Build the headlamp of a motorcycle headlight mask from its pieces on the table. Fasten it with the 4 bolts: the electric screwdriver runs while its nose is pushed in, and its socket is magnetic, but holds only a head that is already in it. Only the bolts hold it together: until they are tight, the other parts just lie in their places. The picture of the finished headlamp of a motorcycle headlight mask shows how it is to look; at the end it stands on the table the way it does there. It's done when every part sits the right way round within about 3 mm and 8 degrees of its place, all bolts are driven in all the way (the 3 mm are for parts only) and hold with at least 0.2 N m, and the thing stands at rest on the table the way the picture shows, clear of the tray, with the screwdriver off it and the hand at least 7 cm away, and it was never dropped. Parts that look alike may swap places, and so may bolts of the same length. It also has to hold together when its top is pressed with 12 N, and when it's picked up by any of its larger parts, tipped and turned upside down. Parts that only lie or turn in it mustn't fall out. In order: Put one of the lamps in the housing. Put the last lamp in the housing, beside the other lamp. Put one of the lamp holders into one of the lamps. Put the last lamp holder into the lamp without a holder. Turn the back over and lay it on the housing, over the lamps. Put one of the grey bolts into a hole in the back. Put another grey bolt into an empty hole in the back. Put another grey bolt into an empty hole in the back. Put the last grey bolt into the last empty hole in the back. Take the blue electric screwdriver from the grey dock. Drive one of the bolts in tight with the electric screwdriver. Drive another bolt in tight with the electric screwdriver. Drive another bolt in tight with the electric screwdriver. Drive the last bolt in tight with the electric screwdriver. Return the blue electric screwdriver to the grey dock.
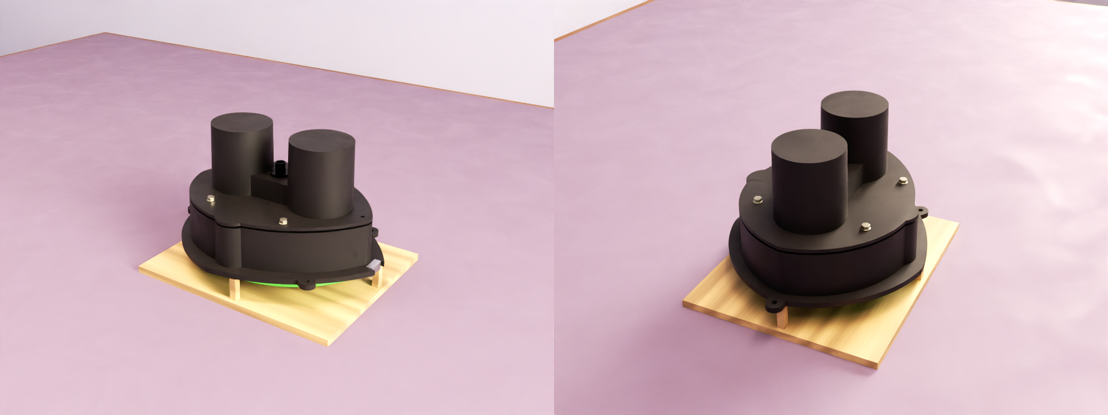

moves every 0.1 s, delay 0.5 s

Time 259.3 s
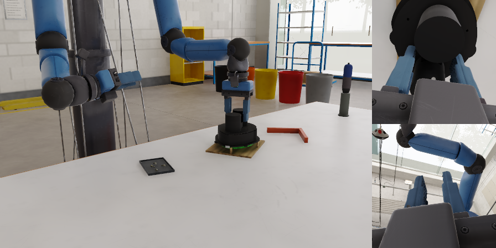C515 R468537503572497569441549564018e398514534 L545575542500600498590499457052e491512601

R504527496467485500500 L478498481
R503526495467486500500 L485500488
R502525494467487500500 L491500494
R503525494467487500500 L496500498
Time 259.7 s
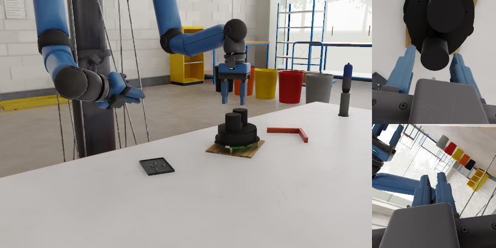C515 R470550502557533575432570521011e402512529 L540562538500600498590499457052e490512600

R504525494467487500500
R504525493467488500500
R505525492467488500500
R506525491467487500500 L500500500
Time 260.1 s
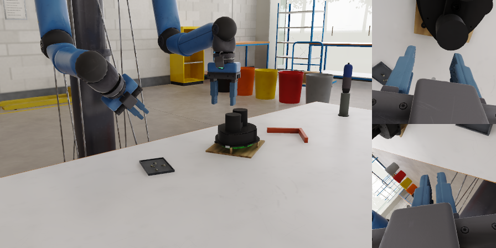C515 R471562500542568561433568470011e404513531 L532561531500600498590499457052e489512598

R506525491469488500500
R507526493474490500500
R507525495481493499500
R505521497490497499500
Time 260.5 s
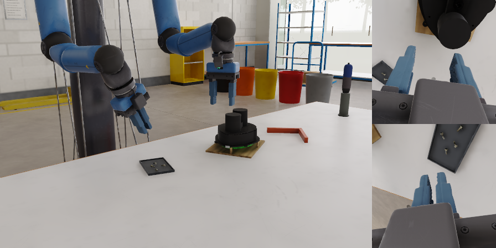C515 R473574498533590527443542429011e401514540 L531561531500600498590499457052e489512598

R504516497
R504513497
R502510499
R501505500
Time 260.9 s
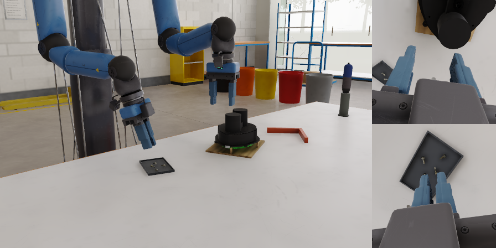C515 R476586494531595493457507410011e396515546 L531561531500600498590499457052e489512598

R500501501500500500500
hold
hold
hold
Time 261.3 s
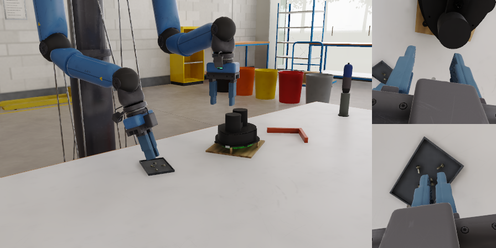C515 R478593493532594488459502409011e397515545 L531561531500600498590499457052e489512598

hold
hold
hold
R500499500
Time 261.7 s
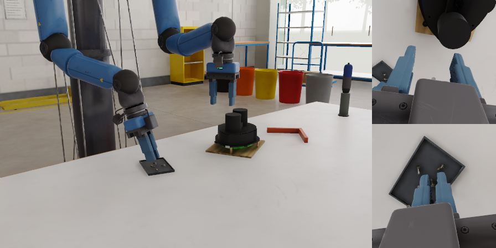C515 R478593493532594488459502409011e397515545 L531561531500600498590499457052e489512598

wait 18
R500500500
R501502500500498500500
R503505501500496500500
R504507502500495500500
R505508503500495500500
R504508503500497500500
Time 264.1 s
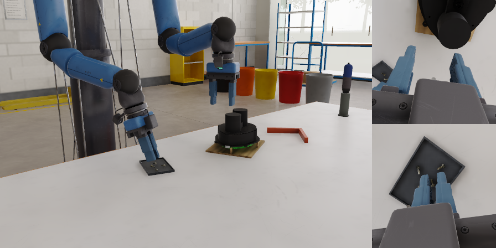C515 R478593493532594488458502409011e397515545 L531561531500600498590499457052e489512598

R504506501500498500500
R503505499
R502504499
R501504500
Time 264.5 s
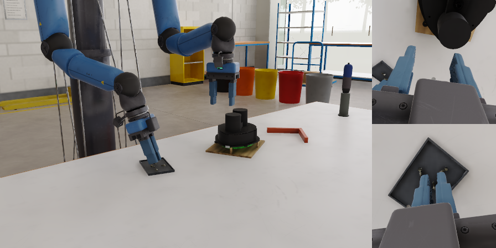C515 R480596493532594490464502407011e398515544 L531561531500600498590499457052e489512598

R501503500
R500503500500500500489
hold
hold
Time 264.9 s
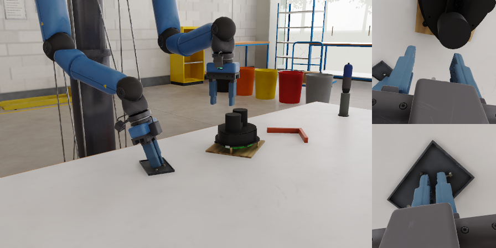C515 R481599493533594491466502406011e401514543 L531561531500600498590499457052e489512598

hold
hold
hold
hold
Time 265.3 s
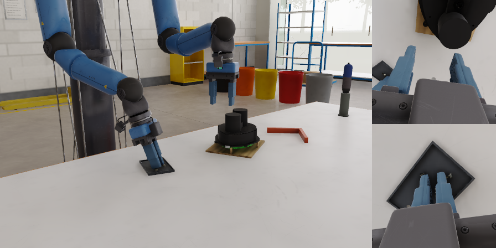C515 R482599493533594490466502406011e401514542 L531561531500600498590499457052e489512598

hold
hold
hold
hold
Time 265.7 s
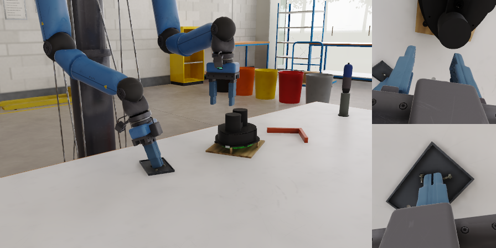C515 R482599493533594490466502406001e401514542 L531561531500600498590499457052e489512598

hold
hold
hold
hold
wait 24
